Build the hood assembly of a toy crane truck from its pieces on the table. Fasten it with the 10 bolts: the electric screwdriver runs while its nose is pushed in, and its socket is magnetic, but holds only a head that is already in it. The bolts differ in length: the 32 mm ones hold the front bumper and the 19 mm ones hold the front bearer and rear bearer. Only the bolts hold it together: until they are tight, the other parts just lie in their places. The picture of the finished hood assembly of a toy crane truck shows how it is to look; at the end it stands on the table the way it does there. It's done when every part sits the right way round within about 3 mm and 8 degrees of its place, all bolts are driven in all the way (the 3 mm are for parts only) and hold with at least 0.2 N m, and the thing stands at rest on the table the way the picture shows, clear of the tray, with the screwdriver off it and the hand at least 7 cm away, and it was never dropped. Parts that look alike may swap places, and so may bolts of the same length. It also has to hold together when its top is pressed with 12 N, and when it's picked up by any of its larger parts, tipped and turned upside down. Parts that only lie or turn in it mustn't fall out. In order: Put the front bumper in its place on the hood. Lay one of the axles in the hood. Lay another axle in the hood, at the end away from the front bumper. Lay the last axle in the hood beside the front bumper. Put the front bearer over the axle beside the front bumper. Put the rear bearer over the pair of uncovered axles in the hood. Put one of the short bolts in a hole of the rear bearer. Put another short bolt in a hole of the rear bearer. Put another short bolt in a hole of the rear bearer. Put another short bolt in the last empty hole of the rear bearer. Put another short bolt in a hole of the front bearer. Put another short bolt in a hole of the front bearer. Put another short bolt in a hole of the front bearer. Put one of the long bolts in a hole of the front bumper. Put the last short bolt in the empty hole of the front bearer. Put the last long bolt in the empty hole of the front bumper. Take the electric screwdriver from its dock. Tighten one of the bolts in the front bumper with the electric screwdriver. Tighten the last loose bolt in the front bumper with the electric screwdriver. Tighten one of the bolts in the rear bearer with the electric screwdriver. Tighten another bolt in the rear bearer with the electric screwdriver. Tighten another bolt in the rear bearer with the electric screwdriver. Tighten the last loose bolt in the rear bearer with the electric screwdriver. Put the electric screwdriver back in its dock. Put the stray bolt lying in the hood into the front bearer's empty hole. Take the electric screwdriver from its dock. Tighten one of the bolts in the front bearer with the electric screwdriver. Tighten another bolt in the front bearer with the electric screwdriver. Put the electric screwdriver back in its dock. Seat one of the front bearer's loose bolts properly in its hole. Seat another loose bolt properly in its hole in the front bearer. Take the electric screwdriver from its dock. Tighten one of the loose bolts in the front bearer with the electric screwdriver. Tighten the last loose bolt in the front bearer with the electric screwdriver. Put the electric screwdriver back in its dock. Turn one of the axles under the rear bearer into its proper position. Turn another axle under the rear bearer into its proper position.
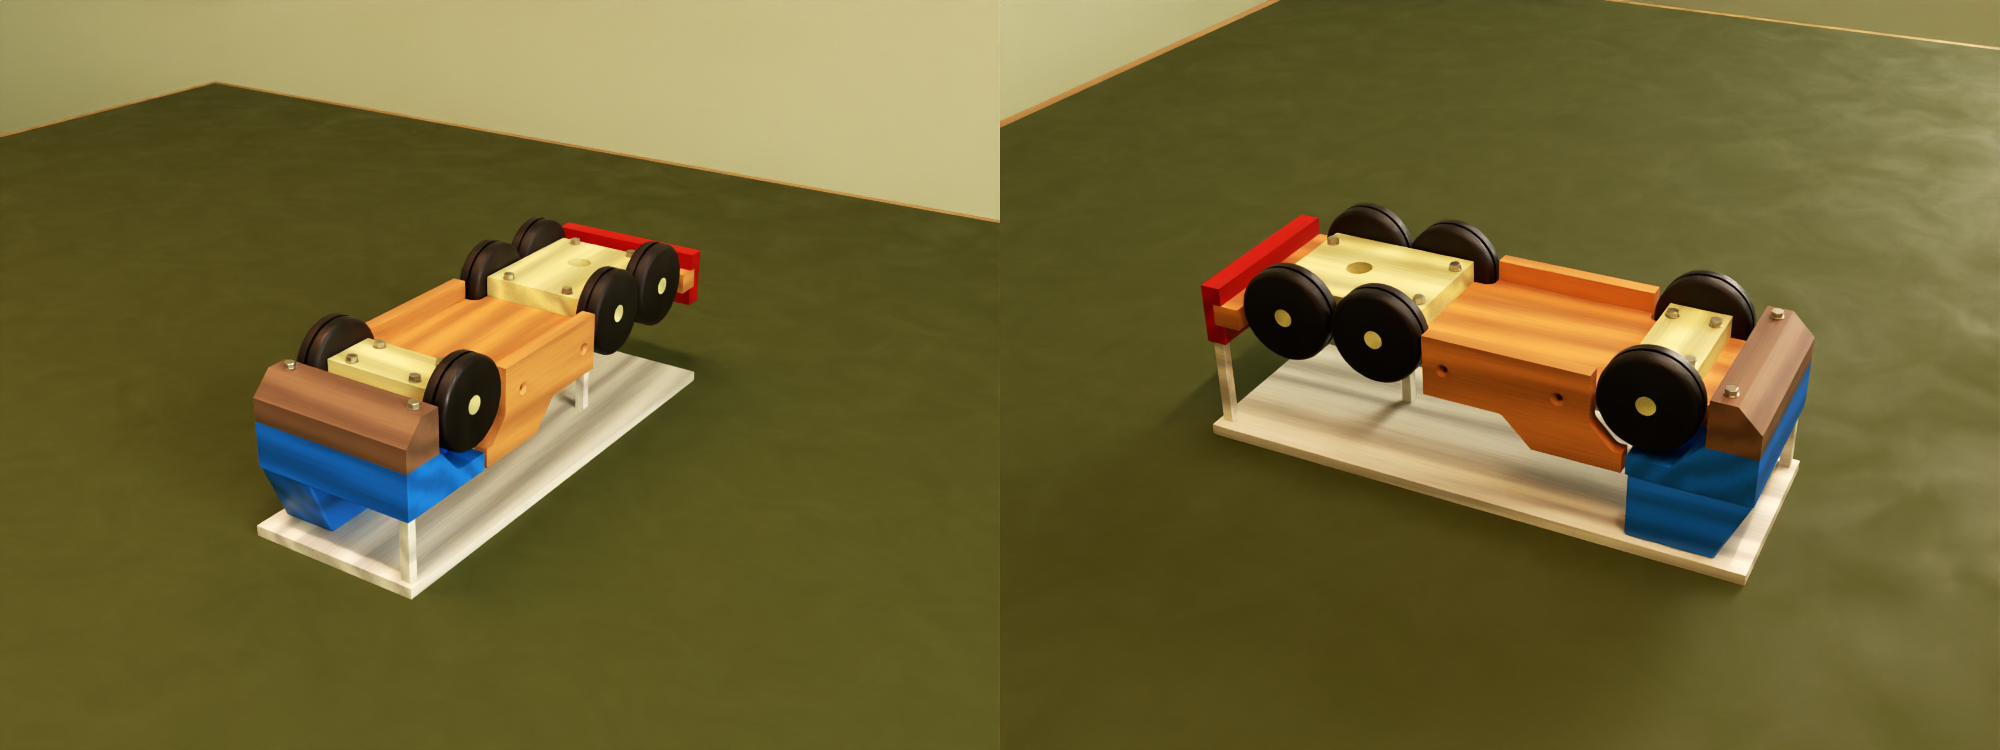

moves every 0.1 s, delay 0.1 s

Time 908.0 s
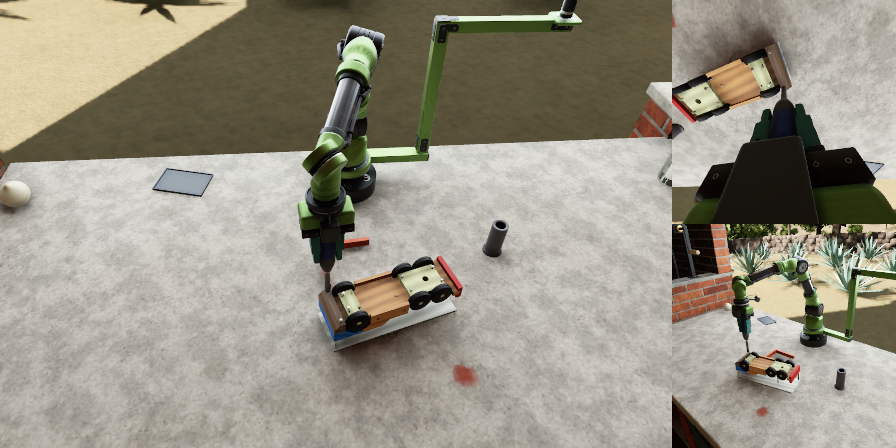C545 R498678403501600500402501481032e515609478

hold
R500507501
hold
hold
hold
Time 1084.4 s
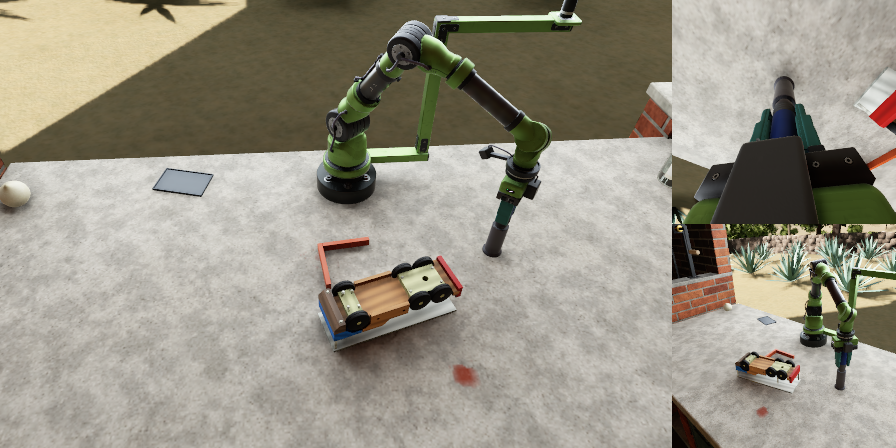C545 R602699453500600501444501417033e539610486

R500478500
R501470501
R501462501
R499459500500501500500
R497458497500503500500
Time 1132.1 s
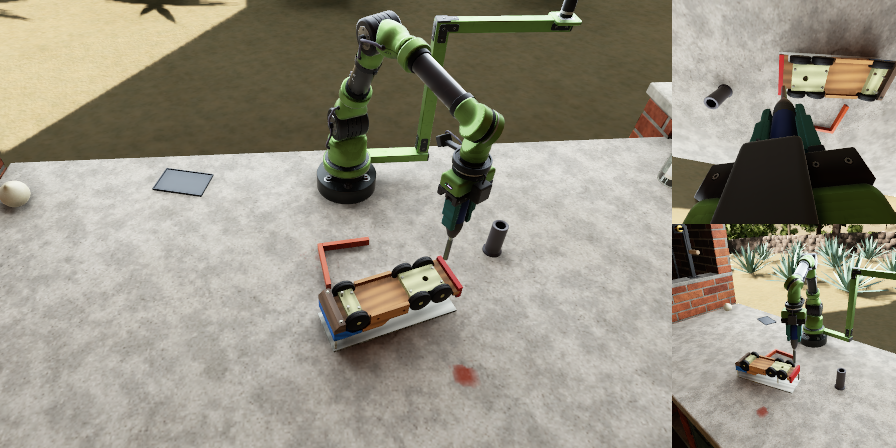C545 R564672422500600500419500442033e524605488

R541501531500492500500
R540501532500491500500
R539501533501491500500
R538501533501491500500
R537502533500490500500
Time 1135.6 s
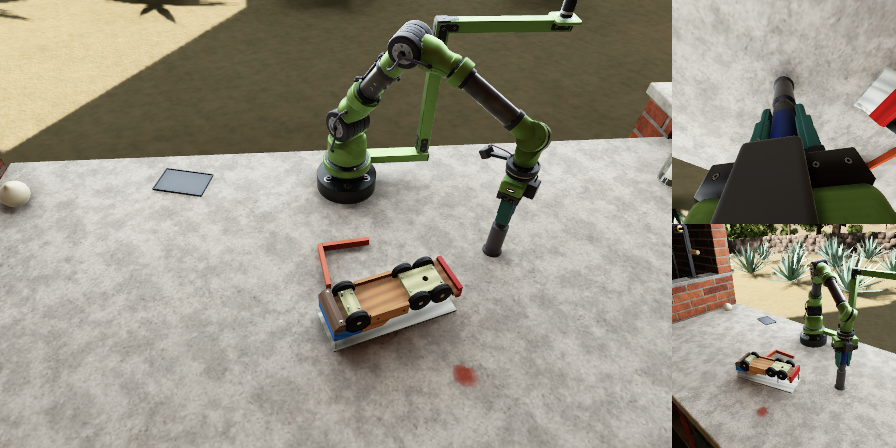C545 R602700453500600500443500418033e539610487

R500499500
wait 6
R500500500500500500523
hold
hold
hold
hold
hold
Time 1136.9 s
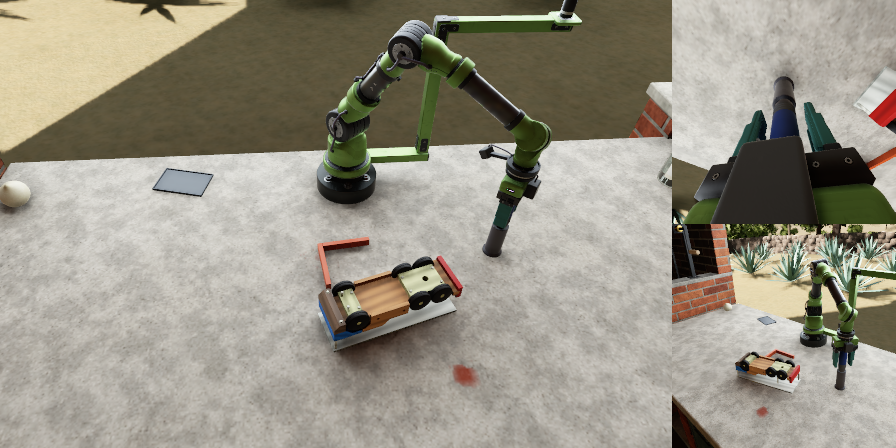C545 R602700453500600500443500418056e539610487

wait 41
R500498500
R500494500
R500486500
R500477500
R500469500
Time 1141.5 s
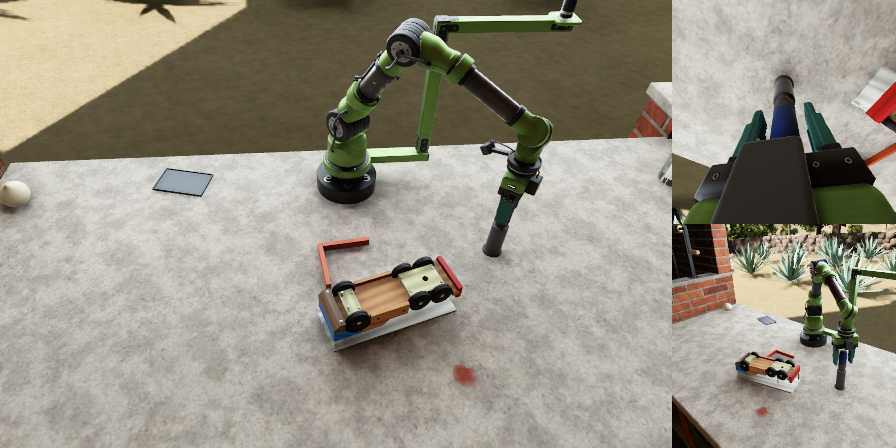C545 R602694453500600500443500418056e538609488

R500463500
R496464496500502500500
R487472489499505500500
R476483481498508500500
R466493473497509499500
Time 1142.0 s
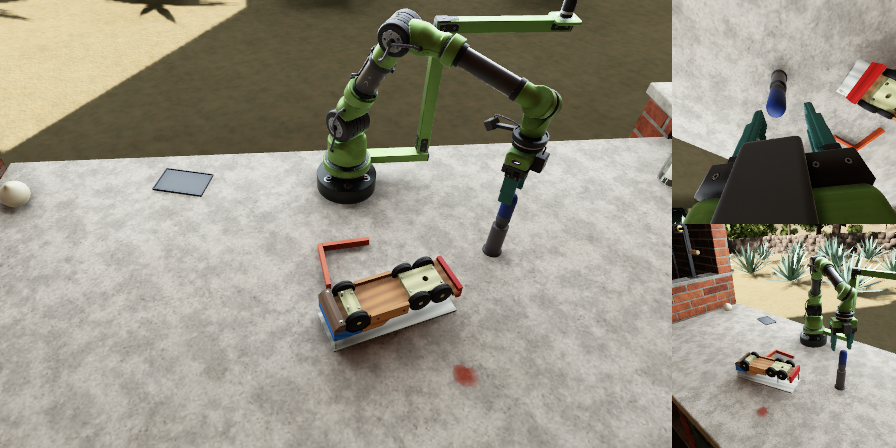C545 R598679450500600499439499421056e534607491

R459499469497509499460
R457501468497509499460
R457502469498509499460
R456502469498508499500
R456503470498508499463
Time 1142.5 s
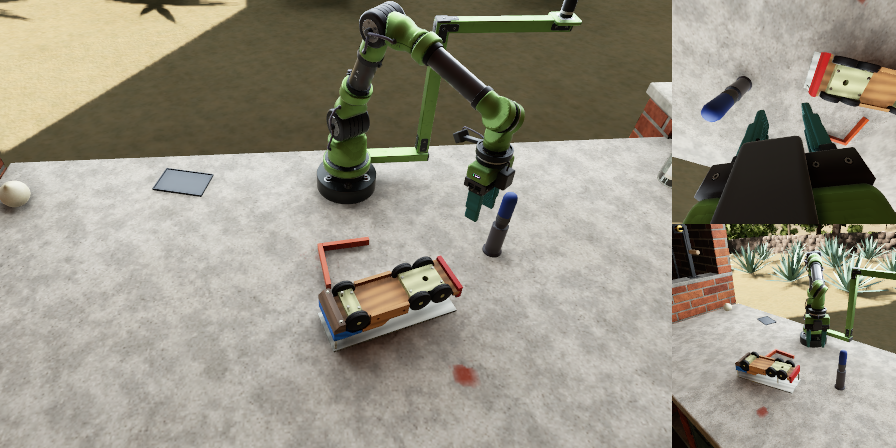C545 R574679432502600494426497433035e524603494

R455504471498508499500
R454504472498508499500
R454504473497508498500
R454505473497507498500
R453506474498507499500
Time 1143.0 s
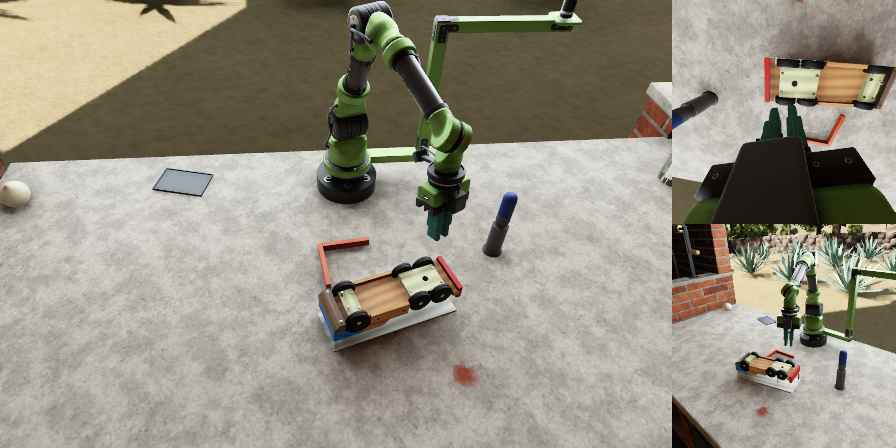C545 R549681417504599489417497444012e518602493

R453507475498508499500
R453508476498508498500
R452510478498508498500
R452511479498508498500
R453513480497509498500
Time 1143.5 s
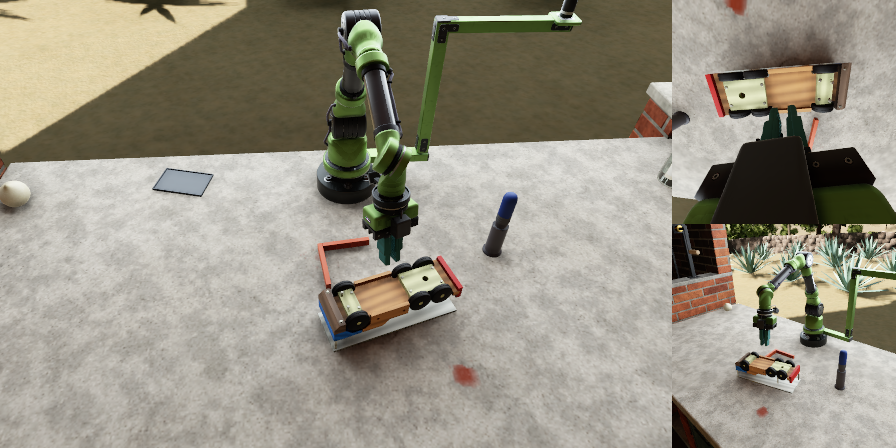C545 R526685406505599486410498456012e514604488

R456518482497509498500
R463522485498508498500
R475524490498507499500
R486523495499505499500
R494518499
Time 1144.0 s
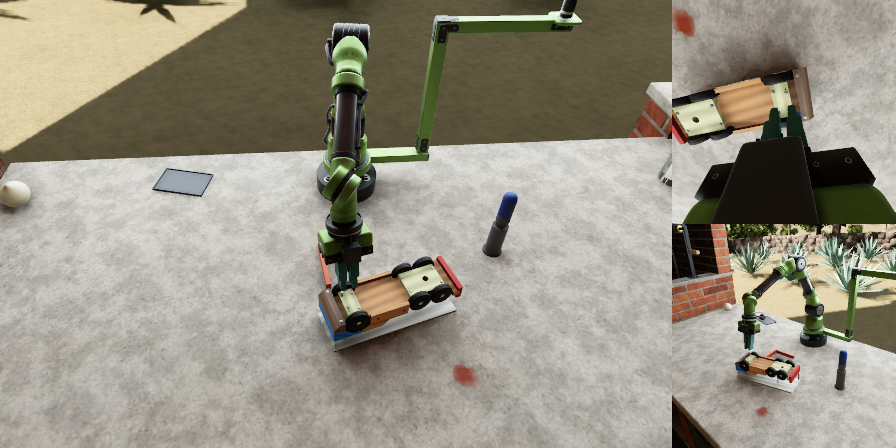C545 R507697398507598481405501470012e508608479

R499510500
R501504500
hold
hold
hold
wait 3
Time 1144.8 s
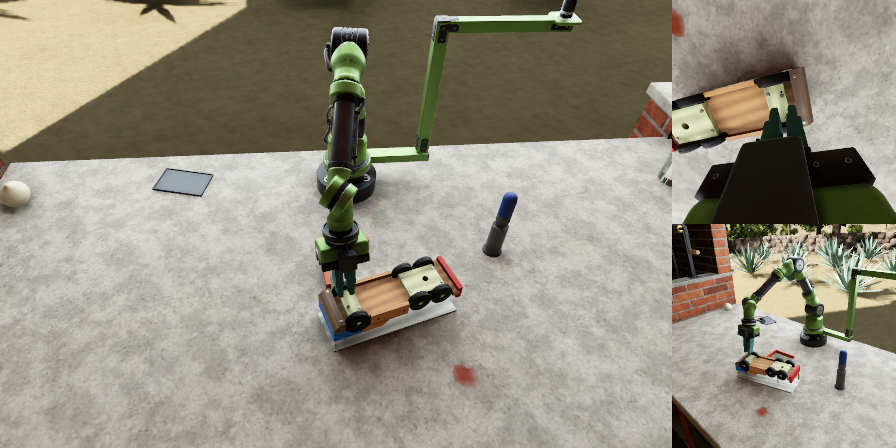C545 R507700398507598481405501470012e508608478

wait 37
R500501500
R499503501
R499505502
R499507503
R499508503
R499508502
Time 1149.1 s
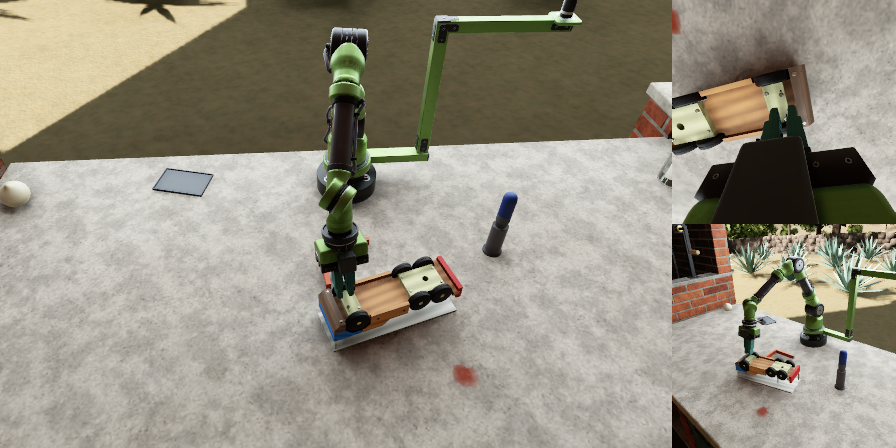C545 R506703399507598481405501470012e508608478

R499506501
hold
hold
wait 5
R501502499
R501503500
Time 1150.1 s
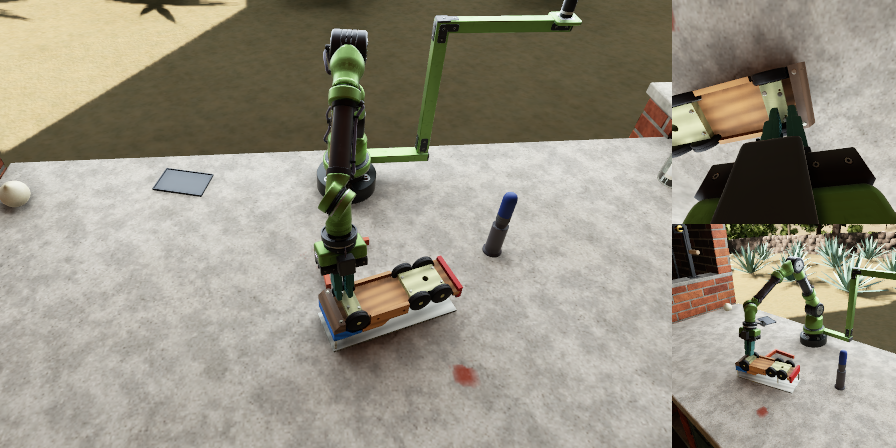C545 R506704399507598481405501470012e508609477

R500503500
R500502500
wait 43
R500500500500500500488
hold
hold
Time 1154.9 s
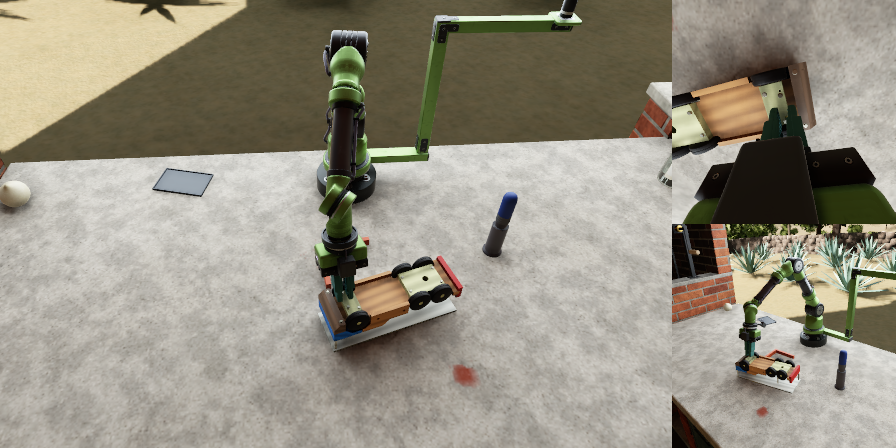C545 R506705399507598481405501470012e508609477

hold
R500500500
hold
hold
hold
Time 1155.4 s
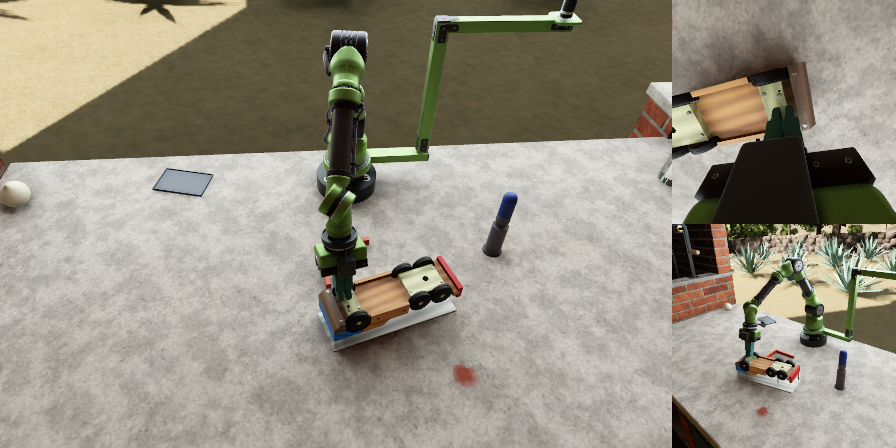C545 R506705399506598481405501470006e508609477

hold
hold
hold
hold
hold
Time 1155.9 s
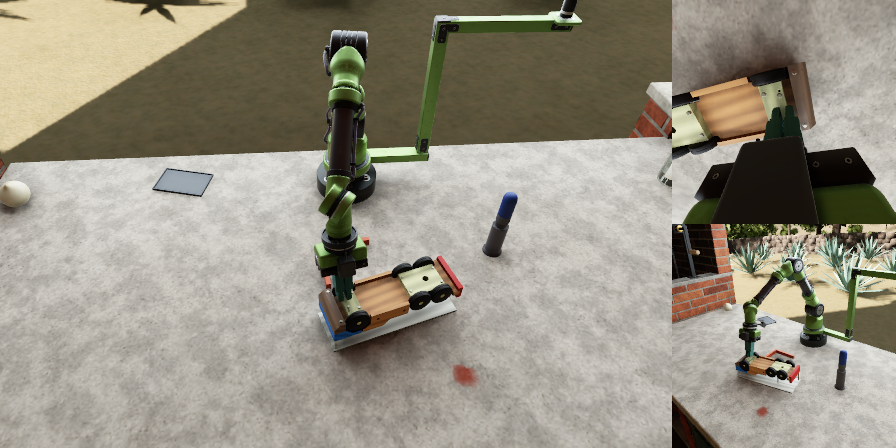C545 R506705399507598481405501470006e508609477

hold
hold
hold
hold
hold
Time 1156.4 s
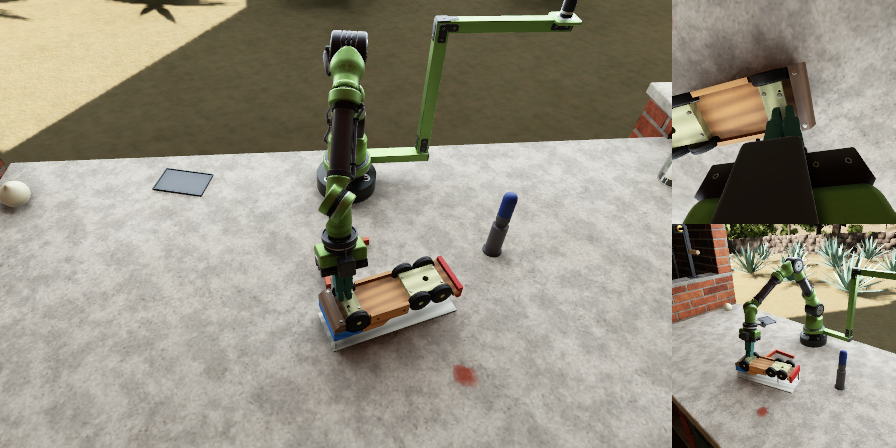C545 R506705399507598481405501470006e508609477

hold
hold
hold
hold
hold
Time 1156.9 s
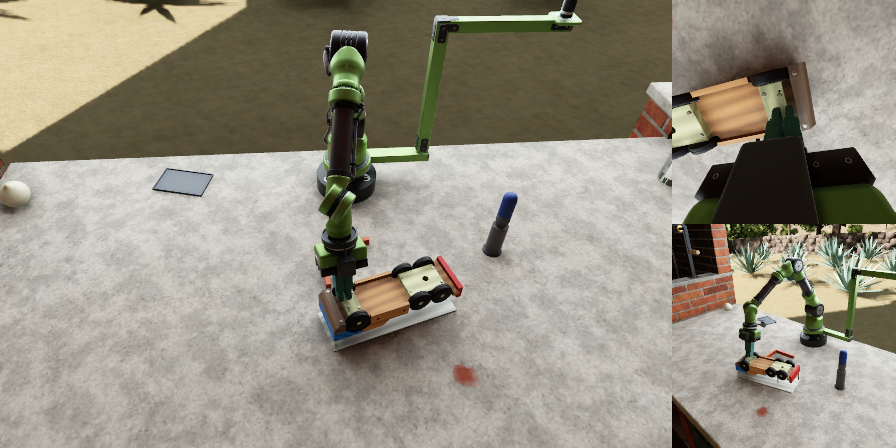C545 R506705399507598481405501470006e508609477

hold
hold
hold
hold
hold
R500499500
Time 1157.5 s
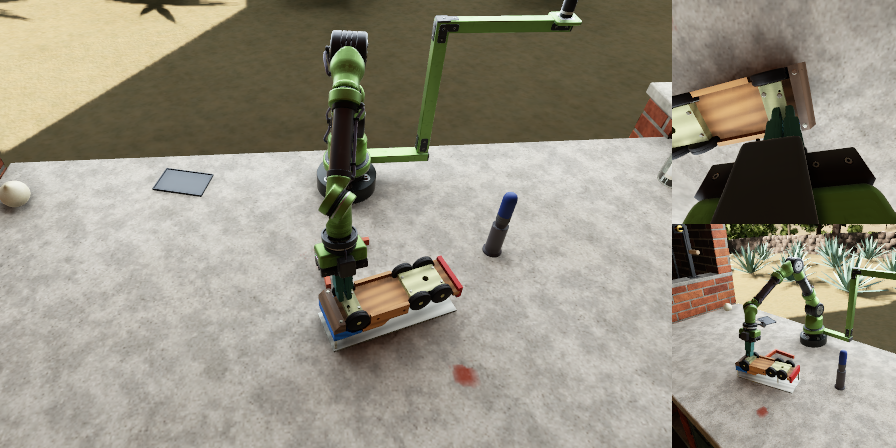C545 R506705399506598481405500470006e508609477

R500498500
R500497500
R500496500
hold
hold
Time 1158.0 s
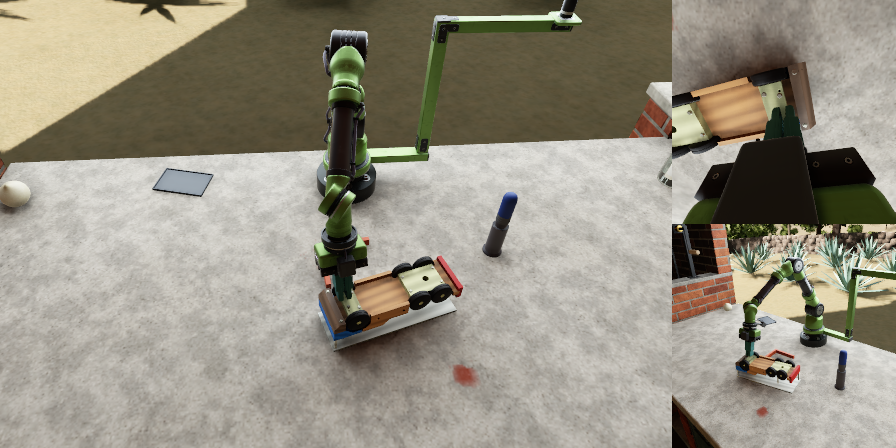C545 R506705399507598481405501470006e508609477

hold
hold
hold
hold
hold
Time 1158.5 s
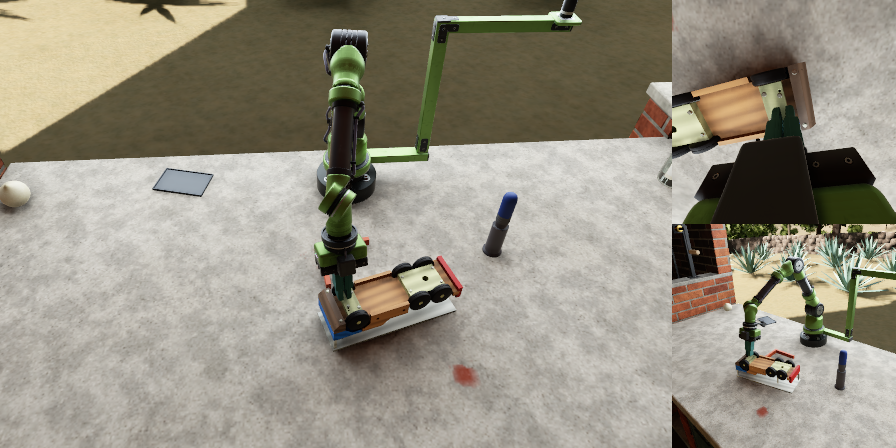C545 R506705399507598481405501470006e508609477

hold
hold
hold
hold
hold
hold
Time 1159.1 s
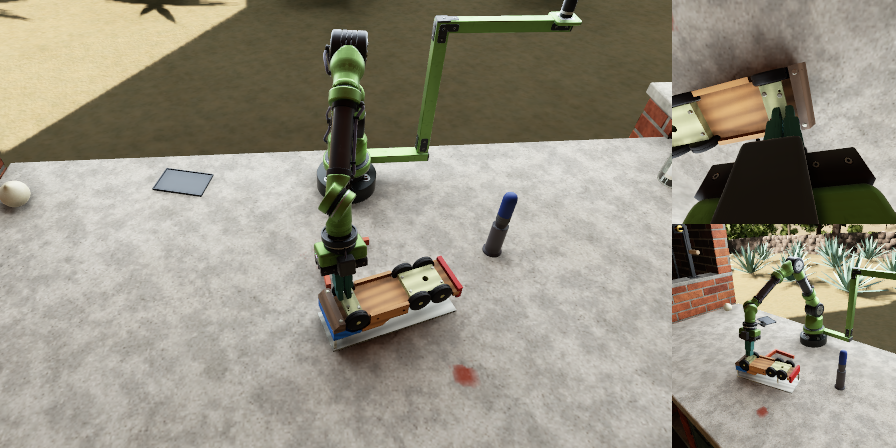C545 R506705399506598481405501470006e508609477

hold
hold
hold
hold
hold
hold
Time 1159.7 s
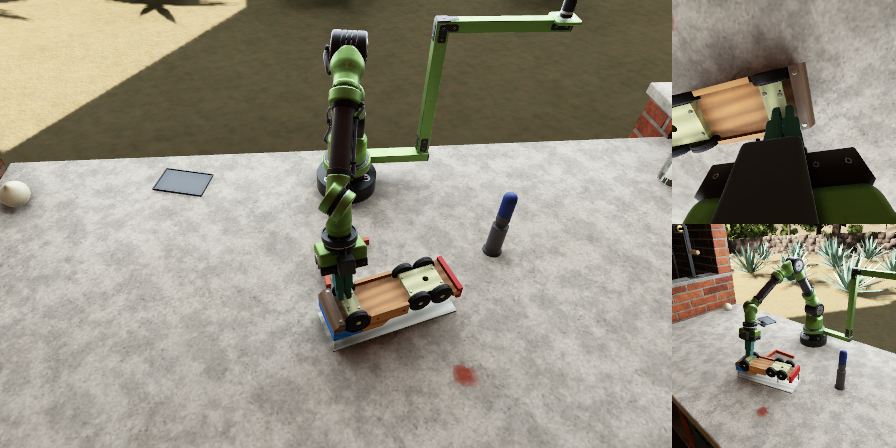C545 R506705399507598481405501470006e508609477

hold
hold
hold
hold
hold
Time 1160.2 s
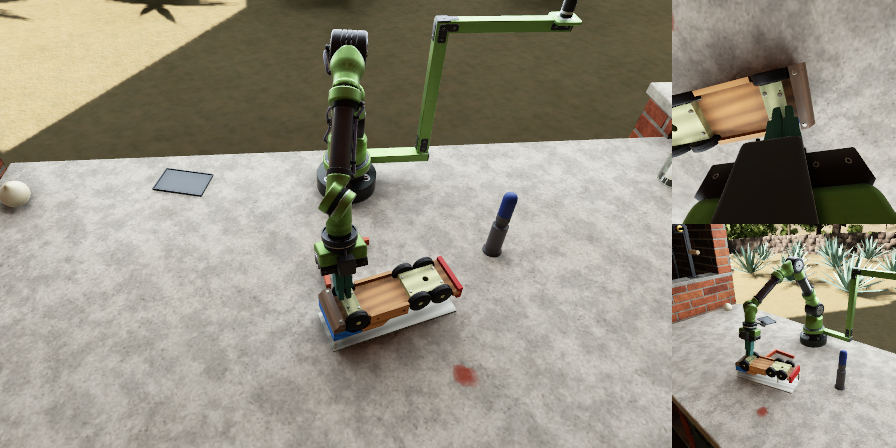C545 R506704399506598481405500470005e508609477

hold
hold
hold
hold
hold
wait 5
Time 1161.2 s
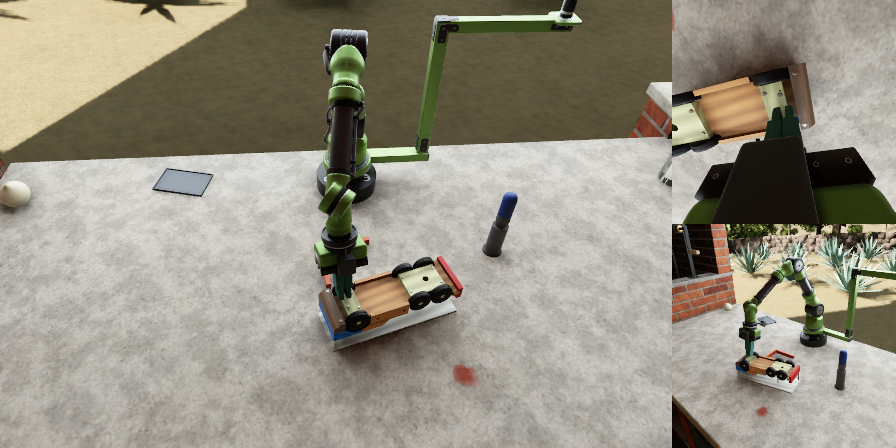C545 R506704399507598481405501470005e508609477

hold
hold
hold
R500500500499501500500
hold
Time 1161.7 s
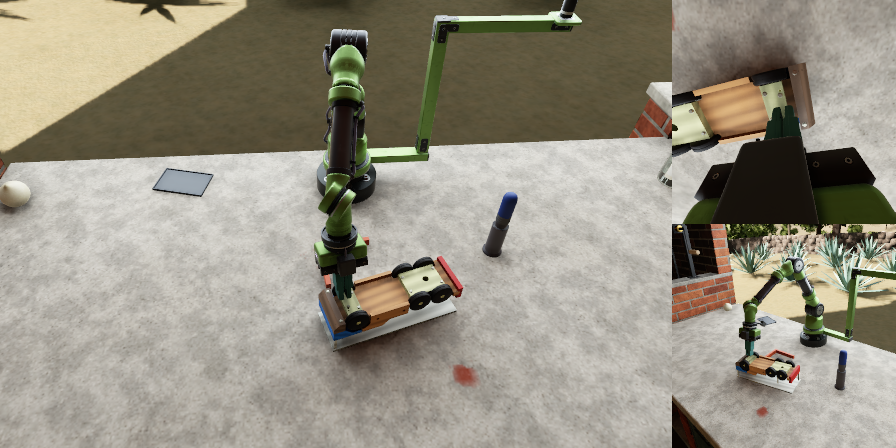C545 R506704399507598481404501471005e508609477

hold
hold
hold
hold
hold
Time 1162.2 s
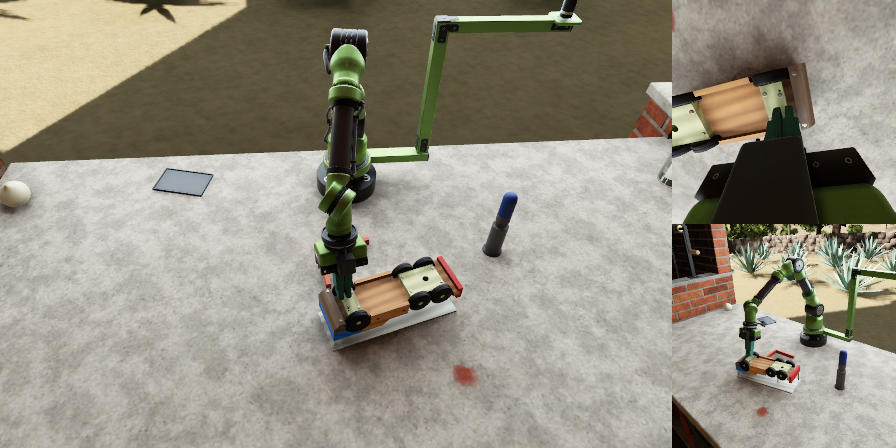C545 R506704399506598480404500471005e508609478

hold
hold
hold
hold
hold
hold
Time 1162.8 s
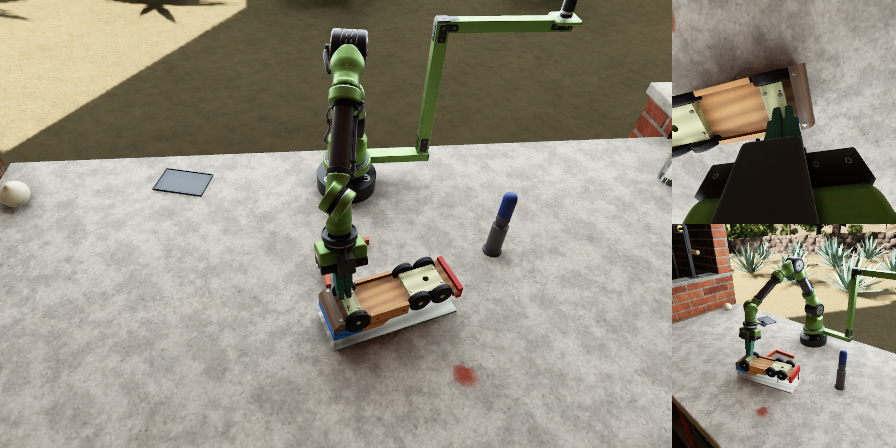C545 R506704399507598481404501471005e508609478

hold
hold
hold
R500501499500500500500
hold
hold
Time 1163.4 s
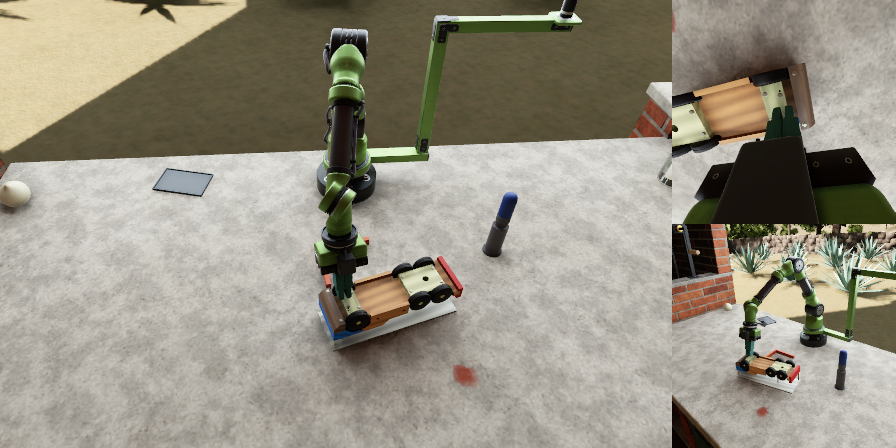C545 R506704399507598481404501471005e508609477

hold
hold
hold
hold
hold
hold
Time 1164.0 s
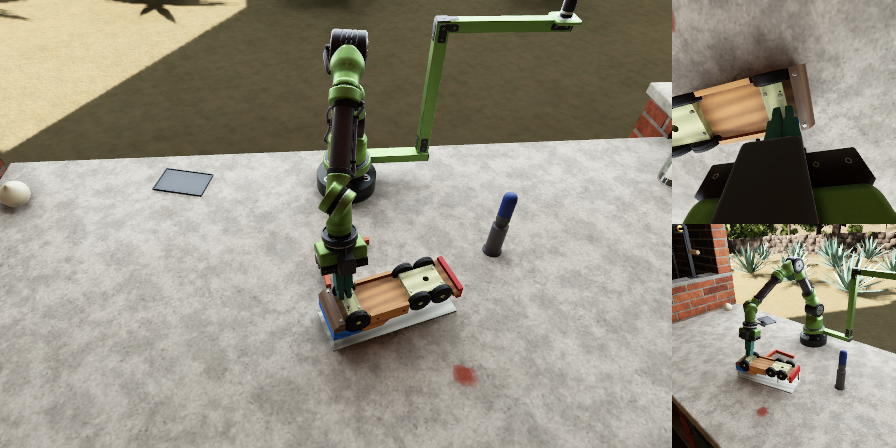C545 R506704399507598481404501470005e508609477

hold
hold
hold
hold
hold
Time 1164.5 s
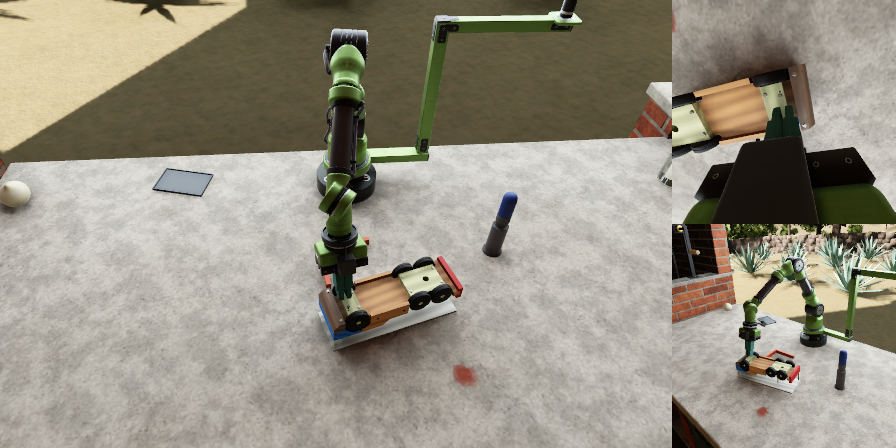C545 R506704399507598481404501471005e508609477

hold
hold
hold
hold
hold
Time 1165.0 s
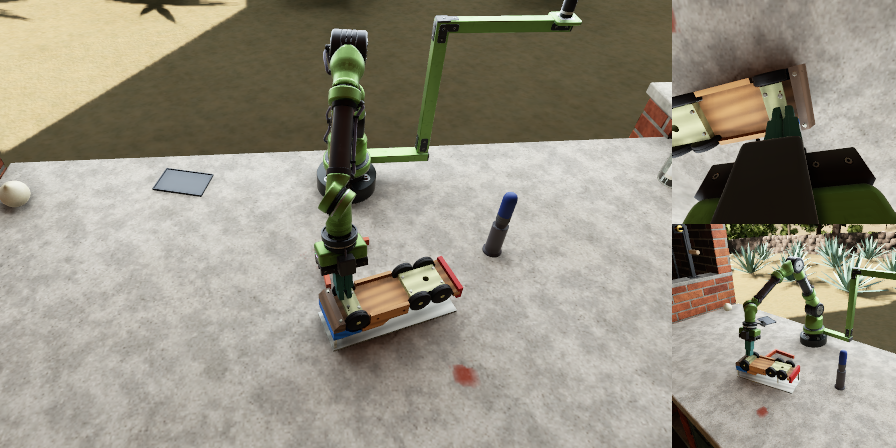C545 R506704399507598481404501471005e508609477

hold
hold
hold
hold
hold
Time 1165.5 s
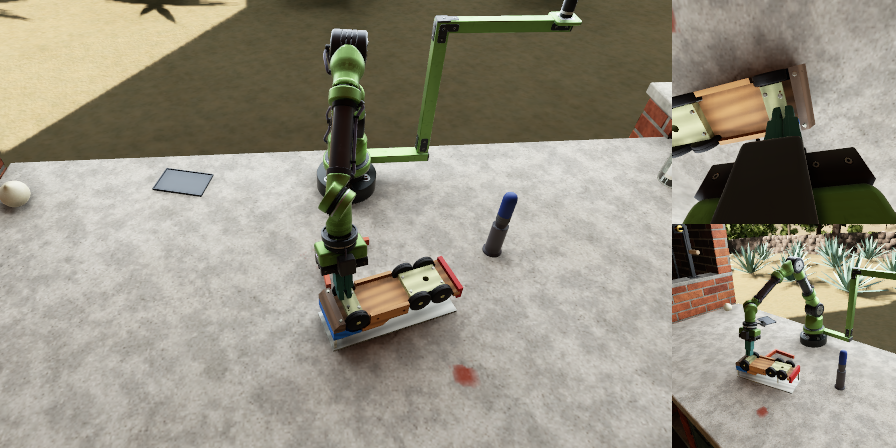C545 R506704399507598481404501471005e508609477

hold
hold
hold
hold
hold
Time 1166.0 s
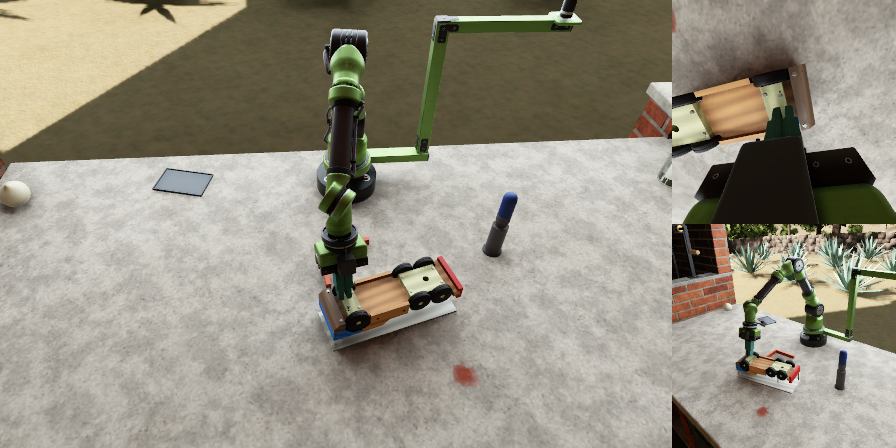C545 R506704399507598481404501471005e508609477

hold
hold
hold
hold
hold
hold
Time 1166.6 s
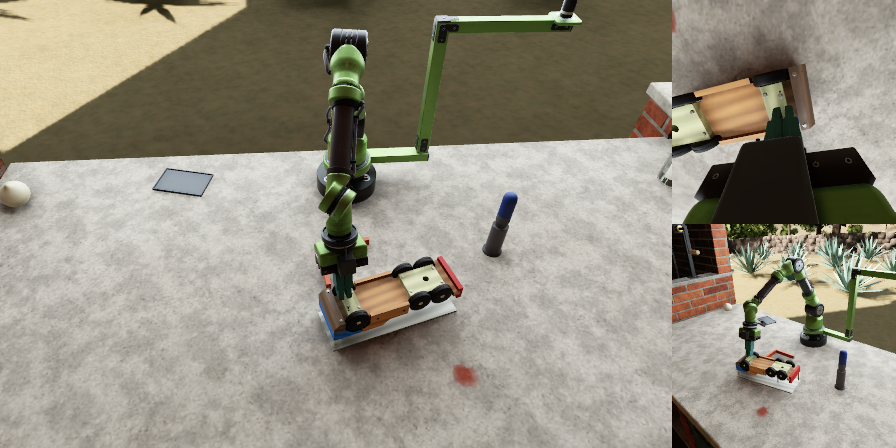C545 R506704399507598481404501471005e508609477

hold
hold
hold
hold
hold
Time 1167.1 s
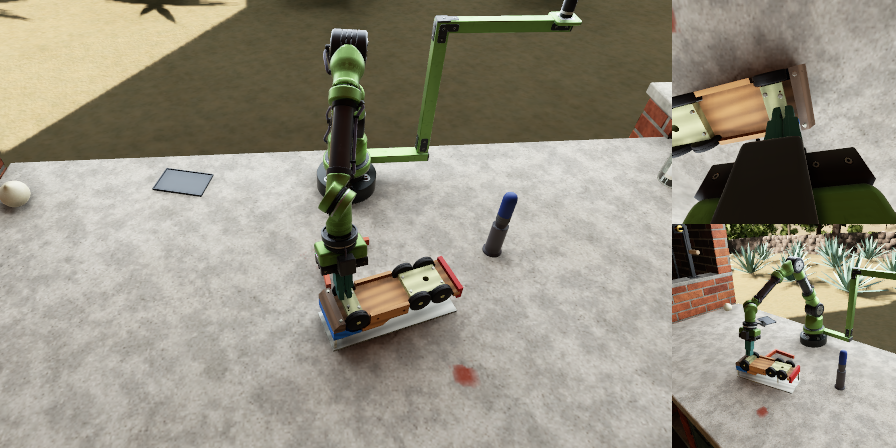C545 R506704399507598481404501471005e508609477

hold
hold
hold
hold
hold
